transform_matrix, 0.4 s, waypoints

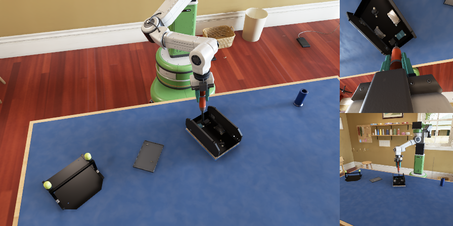R 848 -117 936, 9 9 -99, -9 -99 -10, 30. Base. Camera 1664 -425 1819, -65 13 -75, 19 98 0
matrix: 0.992 -0.094 0.088 0.848 -0.101 -0.991 0.088 -0.117 0.079 -0.097 -0.992 0.936; gripper: 0.030
base: 0.000 0.000 0.000

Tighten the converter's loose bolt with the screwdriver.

matrix: 0.995 -0.096 0.025 0.859 -0.096 -0.995 -0.002 -0.101 0.025 0.000 -1.000 0.936; gripper: 0.000
